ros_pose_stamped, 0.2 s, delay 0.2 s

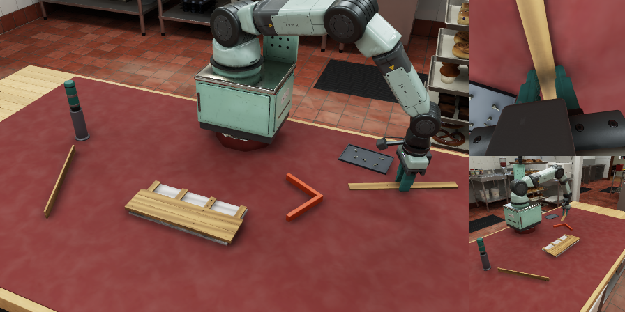R 80 517 14, -7 -4 -100, 91 41 -8, 24. Camera 1157 458 811, -74 -32 -59, -39 92 -1
pose: {position: {x: 0.0797, y: 0.5175, z: 0.0142}, orientation: {x: -0.543, y: -0.839, z: 0.035, w: 0.017}}
gripper: {position: 0.0244}

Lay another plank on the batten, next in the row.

pose: {position: {x: 0.0874, y: 0.5074, z: 0.0544}, orientation: {x: -0.566, y: -0.823, z: 0.034, w: 0.018}}
gripper: {position: 0.0214}
